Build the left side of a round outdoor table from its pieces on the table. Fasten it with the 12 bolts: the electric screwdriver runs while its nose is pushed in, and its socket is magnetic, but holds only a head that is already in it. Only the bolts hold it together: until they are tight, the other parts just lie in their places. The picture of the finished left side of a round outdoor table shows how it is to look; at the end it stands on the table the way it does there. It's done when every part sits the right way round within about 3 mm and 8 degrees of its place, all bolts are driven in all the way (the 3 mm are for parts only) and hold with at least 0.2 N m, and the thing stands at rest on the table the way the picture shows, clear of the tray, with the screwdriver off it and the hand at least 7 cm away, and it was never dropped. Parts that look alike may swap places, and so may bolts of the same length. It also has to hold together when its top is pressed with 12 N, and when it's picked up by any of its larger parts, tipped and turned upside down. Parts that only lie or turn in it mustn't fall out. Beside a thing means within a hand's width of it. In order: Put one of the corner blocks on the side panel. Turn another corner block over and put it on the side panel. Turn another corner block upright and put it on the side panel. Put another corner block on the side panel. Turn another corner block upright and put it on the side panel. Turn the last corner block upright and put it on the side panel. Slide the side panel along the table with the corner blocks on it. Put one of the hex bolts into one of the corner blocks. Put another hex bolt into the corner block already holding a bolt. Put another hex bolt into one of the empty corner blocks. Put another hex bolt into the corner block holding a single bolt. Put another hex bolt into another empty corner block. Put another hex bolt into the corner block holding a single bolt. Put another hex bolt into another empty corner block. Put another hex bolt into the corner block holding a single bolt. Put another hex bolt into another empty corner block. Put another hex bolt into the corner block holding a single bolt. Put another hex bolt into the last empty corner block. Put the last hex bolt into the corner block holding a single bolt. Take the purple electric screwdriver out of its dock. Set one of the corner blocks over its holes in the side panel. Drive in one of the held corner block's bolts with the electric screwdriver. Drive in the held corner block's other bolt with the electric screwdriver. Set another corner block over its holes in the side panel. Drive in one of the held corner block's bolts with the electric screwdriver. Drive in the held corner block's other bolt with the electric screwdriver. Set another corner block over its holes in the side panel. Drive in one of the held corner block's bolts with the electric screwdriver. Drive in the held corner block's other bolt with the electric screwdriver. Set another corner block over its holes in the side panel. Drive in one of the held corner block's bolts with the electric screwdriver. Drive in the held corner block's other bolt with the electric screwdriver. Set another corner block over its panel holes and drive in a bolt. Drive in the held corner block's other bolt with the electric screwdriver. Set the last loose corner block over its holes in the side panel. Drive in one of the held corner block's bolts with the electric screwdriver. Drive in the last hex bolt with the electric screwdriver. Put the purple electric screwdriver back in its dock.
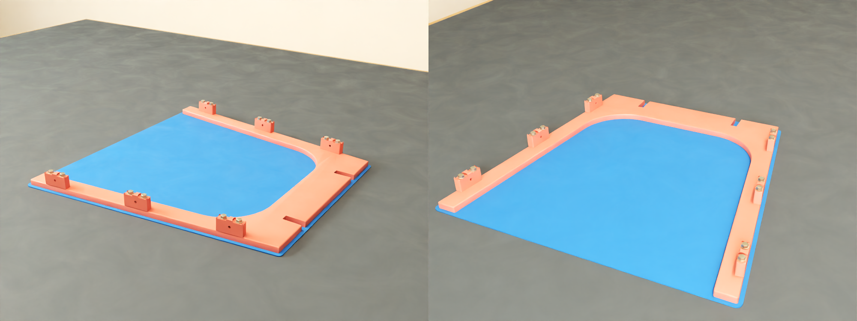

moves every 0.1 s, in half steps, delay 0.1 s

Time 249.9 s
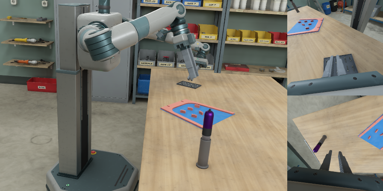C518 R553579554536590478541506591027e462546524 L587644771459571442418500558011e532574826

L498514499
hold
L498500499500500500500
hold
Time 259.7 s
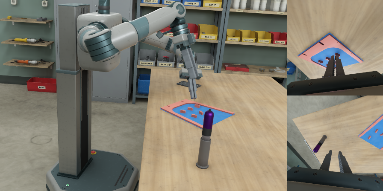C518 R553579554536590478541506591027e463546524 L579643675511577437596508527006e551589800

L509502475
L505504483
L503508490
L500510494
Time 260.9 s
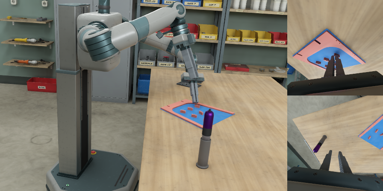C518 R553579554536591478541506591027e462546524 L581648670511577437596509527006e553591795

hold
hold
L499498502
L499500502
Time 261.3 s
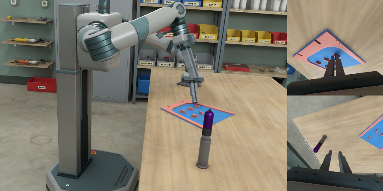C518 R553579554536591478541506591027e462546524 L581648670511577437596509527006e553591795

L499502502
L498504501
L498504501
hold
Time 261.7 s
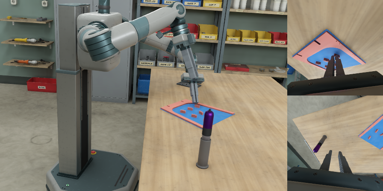C518 R553579554536591478541506591027e462546524 L581648670511577437596509527006e553591795

hold
L498500501500500500514
L498500501500500500506
hold
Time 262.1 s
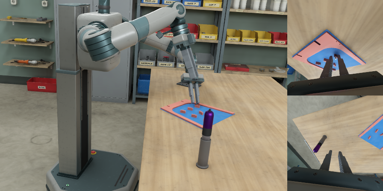C518 R553579554536591478541506591027e462546524 L581649670510577437596509527020e553591795

hold
hold
hold
hold
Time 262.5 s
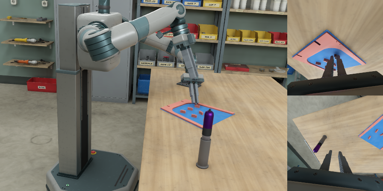C518 R553579554536591478541506591027e462546524 L581649670510577437596509527012e553592795

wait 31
L499494502
L499488502
L499472504500498500500
L498452506499498502500
L498438516498492508500
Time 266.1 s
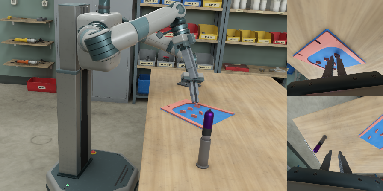C518 R553579554536591478541506591027e462546524 L581647670511577437596509527012e553591795

L499430533497484518500
L499438558496472532500
L500456587496460547500
L499474612495448559500e454470581
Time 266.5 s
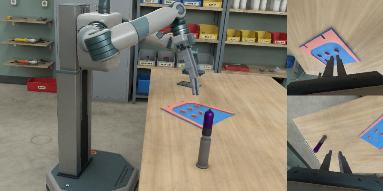C518 R553579554536591478541506591027e462546524 L581636676508577437591520537012e552586799

L499488628495442567500
L499494634497438574500
L500498639499436574500
L500498639501436575500
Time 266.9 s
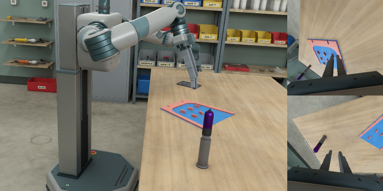C518 R553579554536590478541506591027e462546524 L581634697499577437560551562012e543581814

L500498641503436575500
L498496640507436576500
L500496641509436575500
L500496641511436575500e456468542
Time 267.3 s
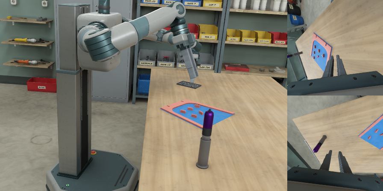C518 R553579554536590478541506591027e462546524 L581634720490576436507565576012e532577826

L500498641513438576500
L500498641515438574500
L500500641519440575500
L500500639522440574500
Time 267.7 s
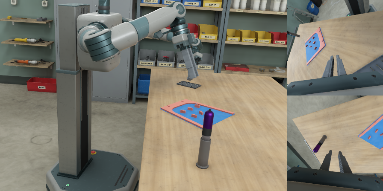C518 R553579554536590478541506591027e463546524 L582634744480574436453550572012e524572833

L499500634522442572500
L499508622522448566500
L498522601519458555500
L497540572516470540500
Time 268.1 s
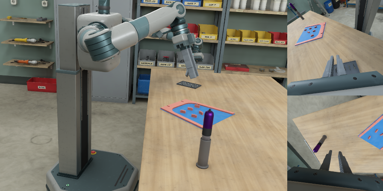C518 R553579554536590478541506591027e463546524 L582635766471571436418516554012e521570835

L497554543510482523500
L499556520507492512500
L498548508
L499534504
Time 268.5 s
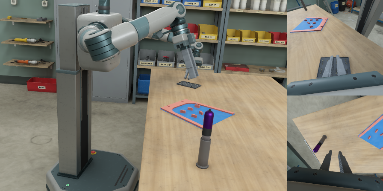C518 R553579554536590478541506591027e463546524 L582643773468570437411500545012e522572834

hold
hold
hold
hold
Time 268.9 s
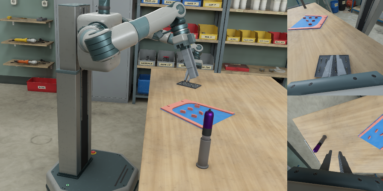C518 R553579554536590478541506591027e463546524 L582647774468571437411500545012e523574833

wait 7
L498500499
L498504499
L498510499
L498516499
L498520499
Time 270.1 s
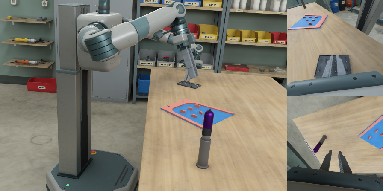C518 R553579554536590478541506591027e463546524 L582648774468571437411500546012e523574833

L498518499
L498514499
L498510501
L498508501
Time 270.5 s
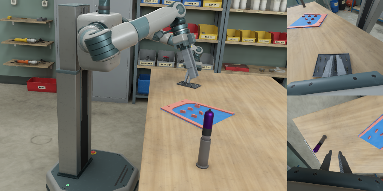C518 R553579554536590478541506591027e463546524 L582651774468571437411500546012e524576832

hold
hold
hold
L498502499500502500488
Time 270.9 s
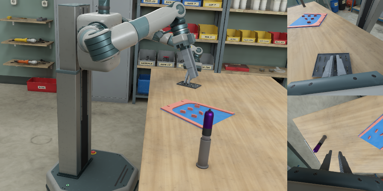C518 R553579554536590478541506591027e463546524 L582652774468571437411500546012e524576832

hold
hold
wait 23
L498498499
L496490499
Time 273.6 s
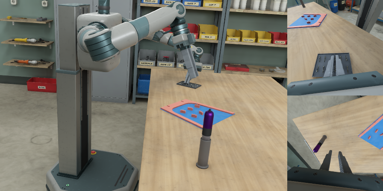C518 R553579554536590478541506591027e463546524 L582652774467570437411500546006e524576832

L496474499
L499454498501502498500e497476505
L499438487498508493500
L501430471494520484500
